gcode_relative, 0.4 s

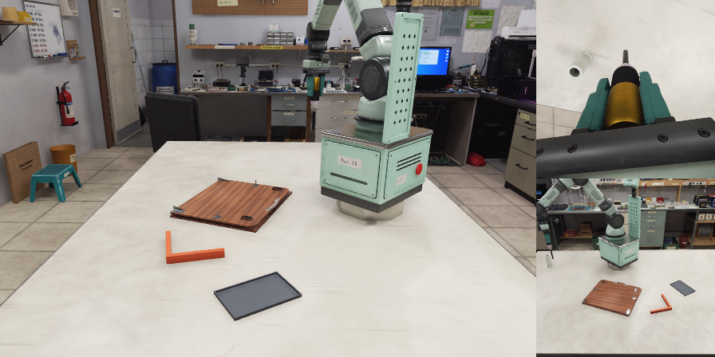R 432 -251 281, 0 1 -100, 32 95 0, 34. Camera -596 1012 487, 67 -66 -33, -70 -72 1

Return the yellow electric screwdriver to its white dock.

G91 G1 X-8.3 Y-88.6 Z5.6 A0.0 B0.0 C0.0 S0.5
